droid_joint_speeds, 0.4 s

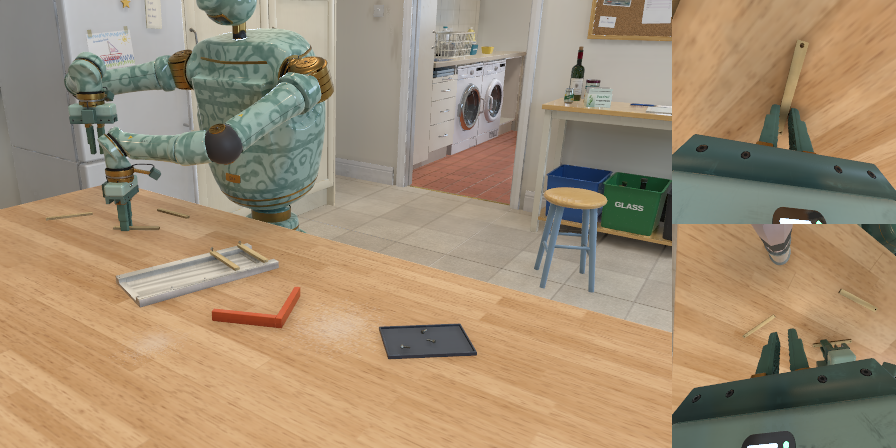R joints 85 54 -65 123 136 -132 75, 429 -231 939, 0 0 -100, -65 76 0, 13. L joints 78 -1 -85 74 99 -107 55, 479 -66 772, 0 0 -100, 81 59 0, 14. Torso joints 248. Base. Camera 1311 1214 1286, -76 -56 -33, -59 81 1

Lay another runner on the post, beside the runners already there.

[0.00, 0.00, 0.00, 0.00, 0.00, 0.00, 0.00, 0.88, 0.00, 0.00, -0.01, 0.02, -0.01, 0.00, 0.02, 1.00, 0.000, 0.000, 0.000, 0.000]
